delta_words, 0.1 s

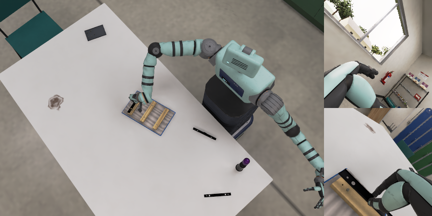R -264 1832 719, -1 100 1, -85 -2 52, 0, tips 14 31 104, 14 46 105, 5 37 55. L 740 1743 96, -90 -11 -42, -43 13 90, 81, tips 13 10 103, 18 -89 104, 4 -90 105. Base. Camera 1909, -4 94 34, 100 5 0

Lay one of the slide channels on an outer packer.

R right 1 down 19 away 2 tipaway 1 tipleft 1t500506498i501494498m500500500 L right 0t500500500i499499500m500500500
